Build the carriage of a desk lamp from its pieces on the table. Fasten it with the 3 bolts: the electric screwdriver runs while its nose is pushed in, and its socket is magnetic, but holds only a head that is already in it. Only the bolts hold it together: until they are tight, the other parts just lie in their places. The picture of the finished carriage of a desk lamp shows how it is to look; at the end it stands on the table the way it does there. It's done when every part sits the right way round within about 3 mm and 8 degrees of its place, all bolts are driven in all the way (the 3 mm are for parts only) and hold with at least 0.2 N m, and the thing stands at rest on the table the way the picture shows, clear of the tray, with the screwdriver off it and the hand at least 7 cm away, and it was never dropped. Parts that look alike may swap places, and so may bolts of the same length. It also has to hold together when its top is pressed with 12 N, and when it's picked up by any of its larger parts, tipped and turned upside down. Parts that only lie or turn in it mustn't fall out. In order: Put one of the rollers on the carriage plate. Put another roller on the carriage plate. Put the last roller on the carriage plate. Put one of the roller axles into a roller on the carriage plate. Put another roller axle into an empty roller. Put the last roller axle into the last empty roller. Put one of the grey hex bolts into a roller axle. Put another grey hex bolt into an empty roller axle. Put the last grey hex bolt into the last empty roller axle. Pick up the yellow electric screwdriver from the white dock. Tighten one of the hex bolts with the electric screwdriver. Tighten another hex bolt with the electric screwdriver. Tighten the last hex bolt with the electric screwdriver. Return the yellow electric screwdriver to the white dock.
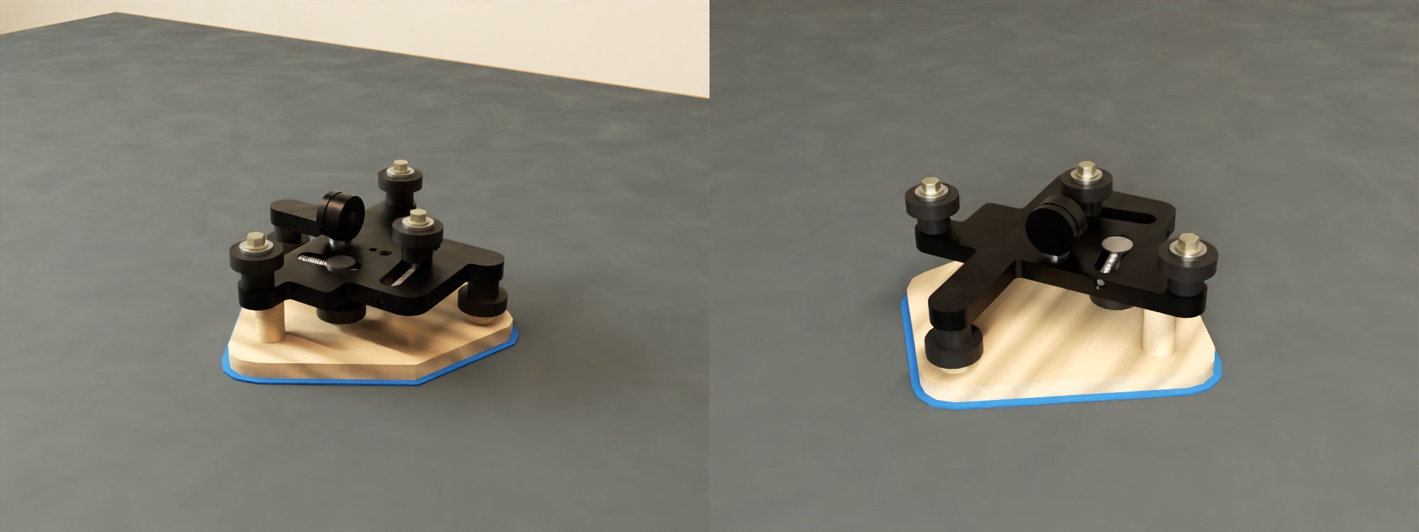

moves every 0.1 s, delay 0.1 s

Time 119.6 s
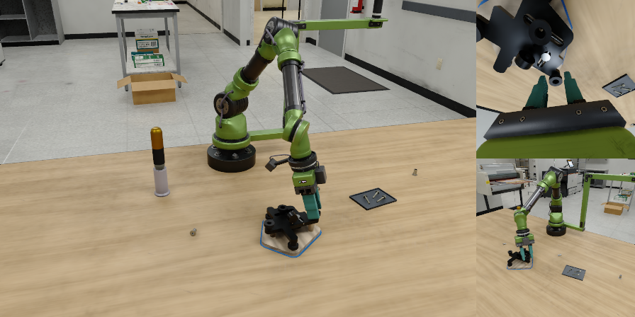C526 R553651464527596492528500596034e532551532

R503486509501494505492
R506489516502488509500
R509495523502482513500
R510499527502479516500
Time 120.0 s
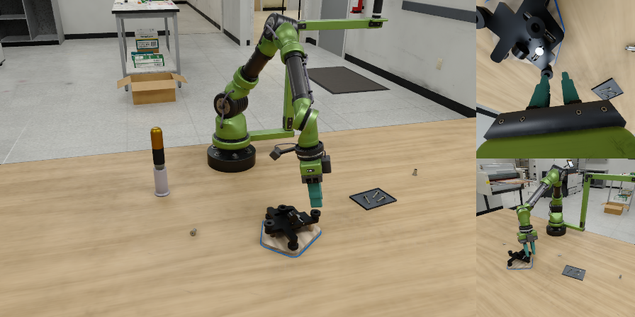C526 R555646470517598497515500599026e533549536

R510498528501479517500
R509498528499479517500
R508498529498478516500e501495517
R507499529497478516500e495493512
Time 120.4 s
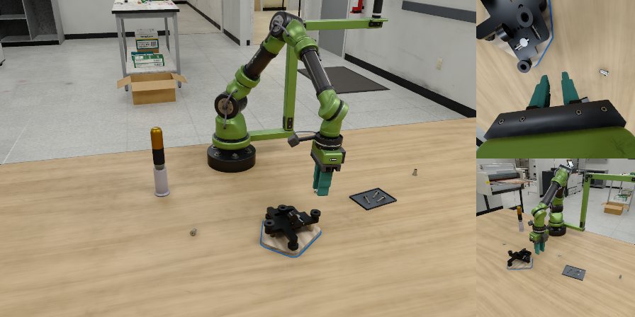C526 R559645482492600498482500598026e538549544

R507500527495479516500e495494511
R506501526494479515500e497495511
R506502525492478515500e498496510
R505504524491478514500e499497509
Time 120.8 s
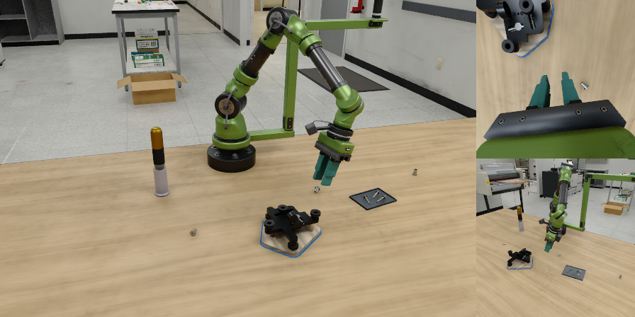C526 R561645493473595487454500589026e535546550

R505505524490478513500e500498508
R504506524489478512500e501499507
R503507524488479511500e503501507
R502509523487479510500e507503506
